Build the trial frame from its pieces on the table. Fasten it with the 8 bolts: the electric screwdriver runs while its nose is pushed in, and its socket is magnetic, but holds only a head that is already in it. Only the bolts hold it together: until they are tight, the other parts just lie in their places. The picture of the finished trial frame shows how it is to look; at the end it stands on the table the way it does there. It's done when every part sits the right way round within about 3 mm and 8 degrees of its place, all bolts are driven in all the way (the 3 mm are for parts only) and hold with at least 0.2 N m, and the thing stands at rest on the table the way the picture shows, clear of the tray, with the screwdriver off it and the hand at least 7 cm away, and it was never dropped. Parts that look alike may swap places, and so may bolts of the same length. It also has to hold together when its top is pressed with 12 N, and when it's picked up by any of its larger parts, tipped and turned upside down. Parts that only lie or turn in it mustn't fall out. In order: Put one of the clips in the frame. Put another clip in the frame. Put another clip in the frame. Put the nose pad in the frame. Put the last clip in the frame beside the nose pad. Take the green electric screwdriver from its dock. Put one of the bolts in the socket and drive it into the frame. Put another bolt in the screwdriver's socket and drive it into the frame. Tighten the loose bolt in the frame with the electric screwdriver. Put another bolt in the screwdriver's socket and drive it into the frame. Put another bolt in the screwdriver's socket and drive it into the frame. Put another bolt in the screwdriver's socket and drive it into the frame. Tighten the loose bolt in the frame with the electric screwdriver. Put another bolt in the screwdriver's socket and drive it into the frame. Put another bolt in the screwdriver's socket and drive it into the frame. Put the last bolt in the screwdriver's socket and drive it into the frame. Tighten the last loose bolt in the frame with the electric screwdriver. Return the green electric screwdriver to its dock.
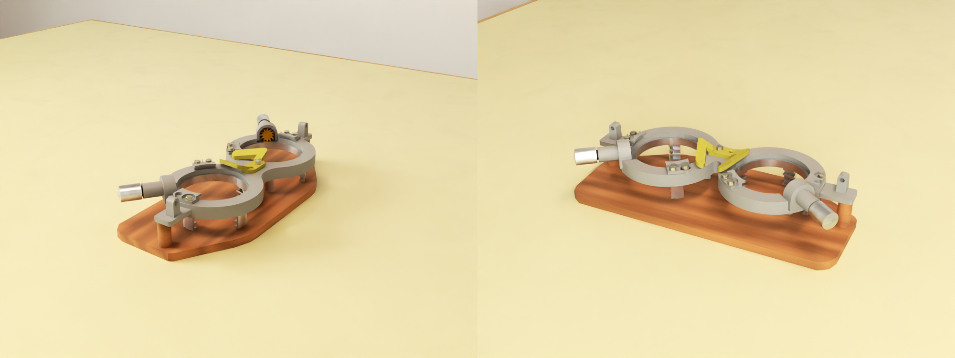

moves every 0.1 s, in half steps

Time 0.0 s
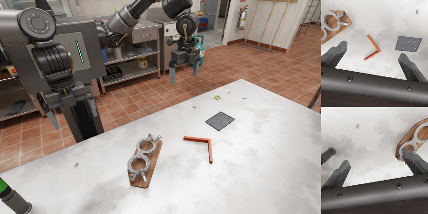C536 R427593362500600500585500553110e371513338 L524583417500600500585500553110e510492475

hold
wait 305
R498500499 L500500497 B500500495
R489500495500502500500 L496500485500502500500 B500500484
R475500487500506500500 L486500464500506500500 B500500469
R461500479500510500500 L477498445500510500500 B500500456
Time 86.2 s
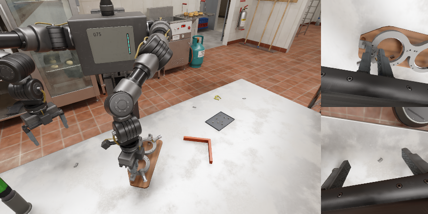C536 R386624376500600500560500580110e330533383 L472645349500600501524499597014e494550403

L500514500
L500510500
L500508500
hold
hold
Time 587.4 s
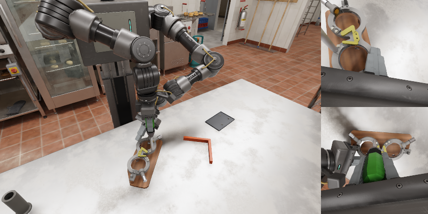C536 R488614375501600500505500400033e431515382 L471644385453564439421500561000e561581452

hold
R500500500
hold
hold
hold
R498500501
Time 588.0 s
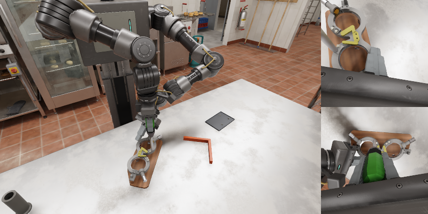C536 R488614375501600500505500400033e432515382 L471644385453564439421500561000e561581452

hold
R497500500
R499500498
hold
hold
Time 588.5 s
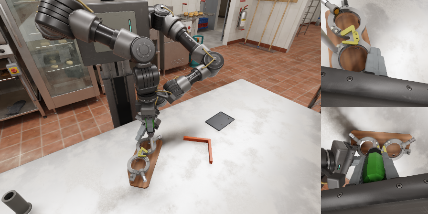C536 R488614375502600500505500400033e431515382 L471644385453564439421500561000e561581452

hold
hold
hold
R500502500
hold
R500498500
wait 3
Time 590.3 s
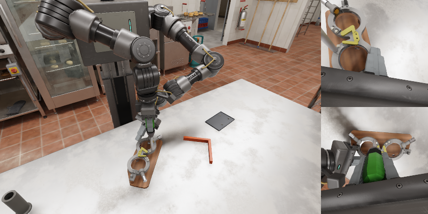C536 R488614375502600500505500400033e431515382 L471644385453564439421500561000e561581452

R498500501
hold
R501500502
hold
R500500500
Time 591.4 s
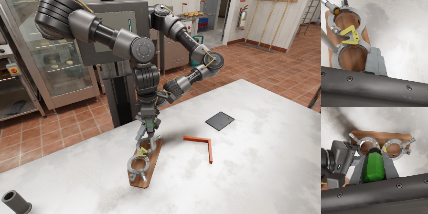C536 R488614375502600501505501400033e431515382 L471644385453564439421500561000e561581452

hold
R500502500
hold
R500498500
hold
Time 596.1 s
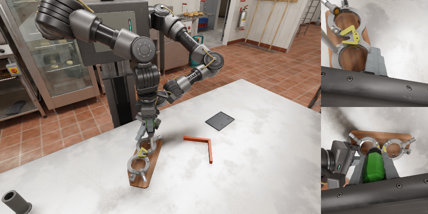C536 R488614375501600500505500400033e432515382 L471644385453564439421500561000e561581452

hold
hold
hold
hold
hold
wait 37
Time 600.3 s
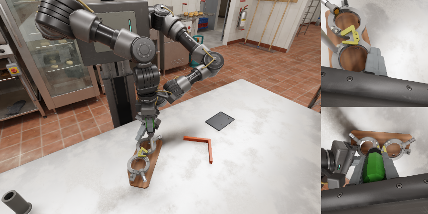C536 R488614375501600500505500400033e432515382 L471644385453564439421500561000e561581452

hold
hold
hold
hold
hold
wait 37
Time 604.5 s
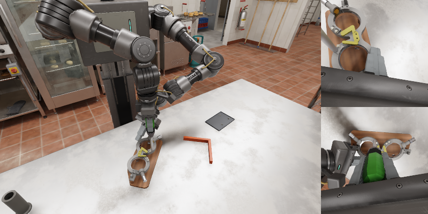C536 R488614375501600500505500400033e432515382 L471644385453564439421500561000e561581452

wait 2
R498496501
hold
R500492500
R500488500
R500480503 L500496500
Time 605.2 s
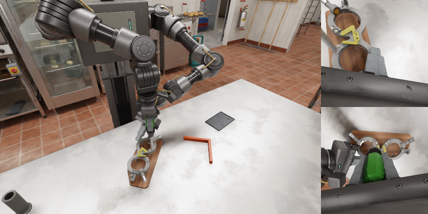C536 R488613375501600500504500400033e431515382 L471644385453564439421500561000e561581452

R498472504 L503492500
R498460501 L507490499498496501500
R500452500 L512490495494492502500
R501448502 L521490491490486503500
R501450502 L529494489488482505500
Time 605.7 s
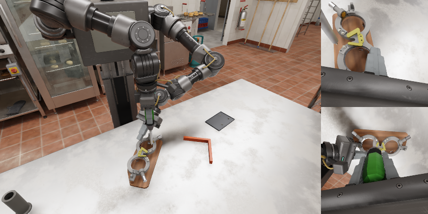C536 R488602375501600500505500400033e430508384 L474642384456561434417501556000e563582455

R500460500 L535496486485480507500
R499472498 L540500485484478508500
R499486498 L538502484484478508500
L540504482484478508500
L535502486485482507500
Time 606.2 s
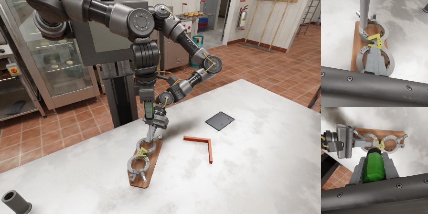C536 R488596375501600500505500400033e429504384 L484642380466548419408501539000e563591465

L529502491487484506500
L519500495491488505500
L512500495494494502500
L506498498496498501500
L502500499
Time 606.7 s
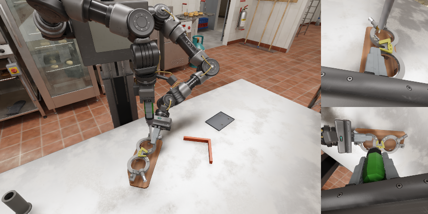C536 R488596375501600500505500400033e429504384 L489642378472541413405500531000e562595469

hold
hold
L498498501
hold
hold
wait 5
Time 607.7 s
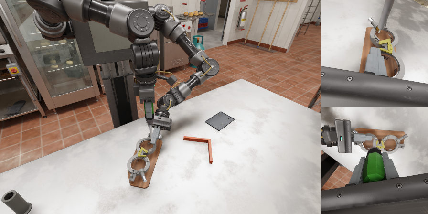C536 R488596375501600500505500400033e429504384 L489642378472540413405500531000e562595469

hold
hold
hold
hold
hold
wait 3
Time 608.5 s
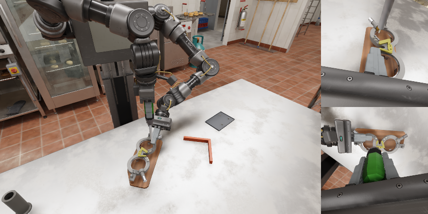C536 R488596375501600500505500400033e429504384 L489642378472540413405500531000e562595469

hold
hold
hold
hold
hold
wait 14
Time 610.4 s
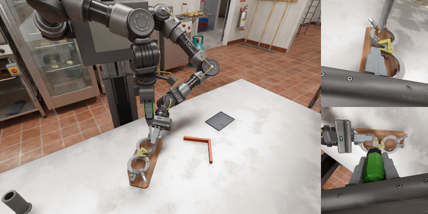C536 R488596375501600500505500400033e429504384 L489642378472540413405500531000e562595469

hold
hold
hold
hold
hold
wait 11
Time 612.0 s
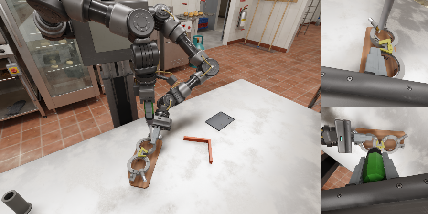C536 R488596375501600500505500400033e429504384 L489642378472540413405500531000e562595469

hold
hold
hold
hold
hold
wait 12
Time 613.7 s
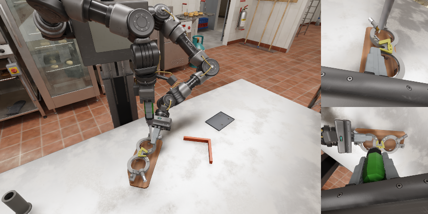C536 R488596375501600500505500400033e429504384 L489642378472540413405500531000e562595469

hold
hold
hold
hold
hold
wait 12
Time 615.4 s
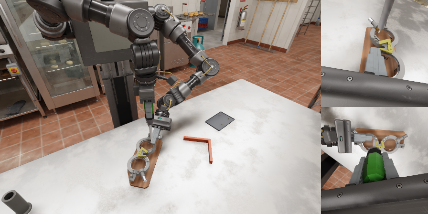C536 R488596375501600500505500400033e429504384 L489642378472540413405500531000e562595469

hold
hold
hold
hold
hold
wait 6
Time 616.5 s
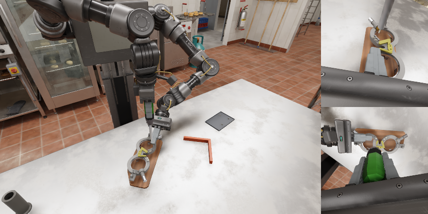C536 R488596375501600500505500400033e429504384 L489642378472540413405500531000e562595469

hold
hold
hold
hold
hold
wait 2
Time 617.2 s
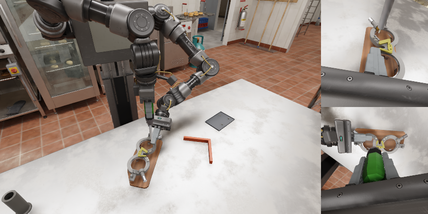C536 R488596375501600500505500400033e429504384 L489642378472540413405500531000e562595469

hold
hold
hold
hold
hold
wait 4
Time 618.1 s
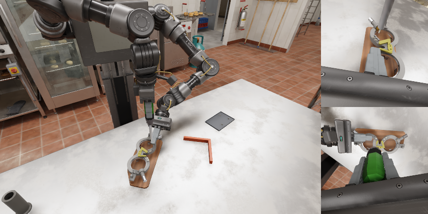C536 R488596375501600500505500400033e429504384 L489642378472540413405500531000e562595469

hold
hold
hold
hold
hold
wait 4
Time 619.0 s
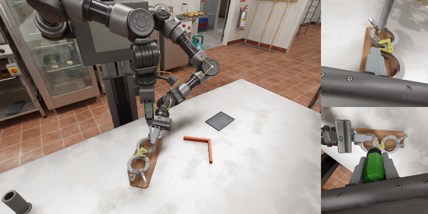C536 R488596375501600500505500400033e429504384 L489642378472540413405500531000e562595469

hold
hold
hold
R498502501 L501500502
R498510501 L505500506
R498522501 L500500513504504499500
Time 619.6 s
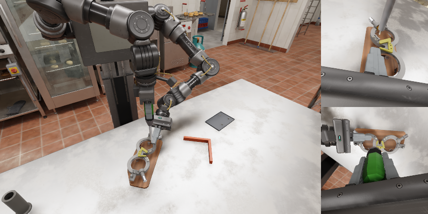C536 R488598375501600500505500400033e429505384 L489642378472540413405500531000e563595470

R498532501 L488498520509510495500
R498540501500502500500 L471496527516520492500
R498540501 L453494534522528489500
R498532501 L440496531524532488500e507444442
R497518500 L435502522524534488500
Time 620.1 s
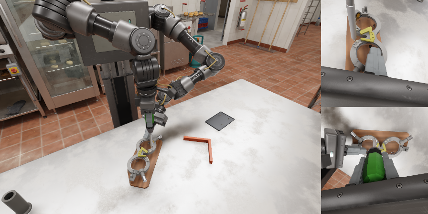C536 R488608375501600500504500400033e430511383 L479641386458557429414501551000e566586463

R497506500 L446508511518528490500
R498500501 L460512502513518494500
L476512496507508496500
L486508493
L493506495
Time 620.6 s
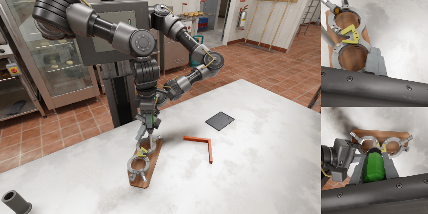C536 R488609375501600500504500400033e430512382 L471644386453564439421500561000e561581452

hold
hold
hold
hold
hold
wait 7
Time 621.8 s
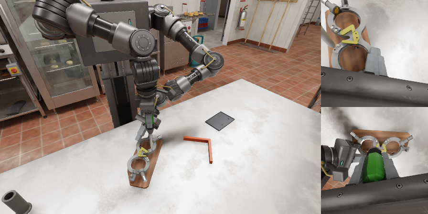C536 R488609375501600500504500400033e430512382 L471644386453564439421500561000e561581452

hold
hold
hold
hold
hold
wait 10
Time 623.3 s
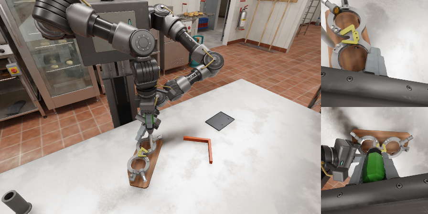C536 R488609375501600500504500400033e430512382 L471644386453564439421500561000e561581452

hold
hold
hold
hold
hold
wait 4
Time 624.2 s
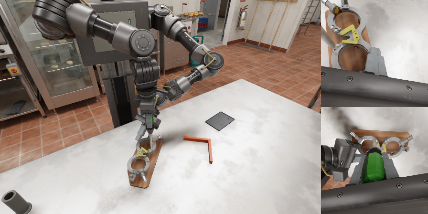C536 R488609375501600500504500400033e430512382 L471644386453564439421500561000e561581452

hold
hold
hold
hold
hold
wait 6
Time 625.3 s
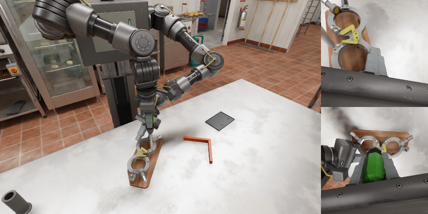C536 R488609375501600500504500400033e430512382 L471644386453564439421500561000e561581452

hold
hold
hold
hold
hold
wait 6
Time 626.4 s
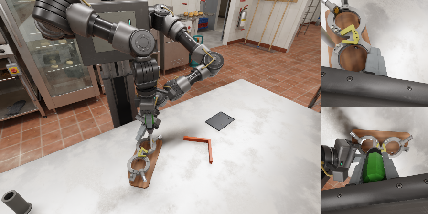C536 R488609375501600500504500400033e430512382 L471644386453564439421500561000e561581452

hold
hold
hold
hold
hold
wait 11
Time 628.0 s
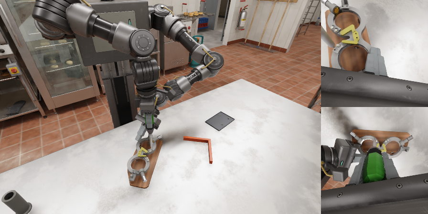C536 R488609375501600500504500400033e430512382 L471644386453564439421500561000e561581452

hold
hold
hold
hold
hold
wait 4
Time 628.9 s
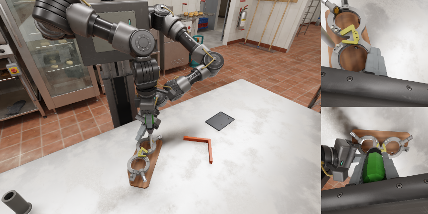C536 R488609375501600500504500400033e430512382 L471644386453564439421500561000e561581452

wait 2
R500498500
R500502500
R502504499
R503508500
R501510502
